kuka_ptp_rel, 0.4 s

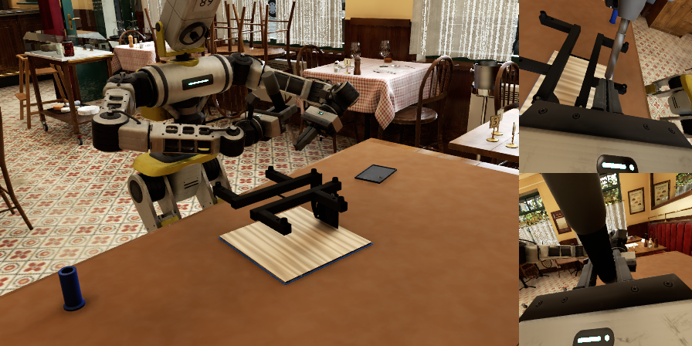R joints 83 40 -93 92 18 43 -113, 469 23 354, -5 98 18, 100 4 1, 29. L joints 64 41 -57 88 -62 74 -56, 470 67 239, -13 -82 -55, -99 11 8, 1. Torso joints 394. Base. Camera 1386 -926 690, -69 63 -37, 69 73 -4

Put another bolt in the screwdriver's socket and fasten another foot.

R: PTP_REL {A1 2.23, A2 -8.50, A3 -2.04, A4 -16.03, A5 -5.64, A6 22.35, A7 2.03}
R: GRIP(0.0)
L: PTP_REL {A1 3.37, A2 -7.00, A3 -1.31, A4 -12.86, A5 4.34, A6 12.72, A7 -6.60}
L: GRIP(0.0)
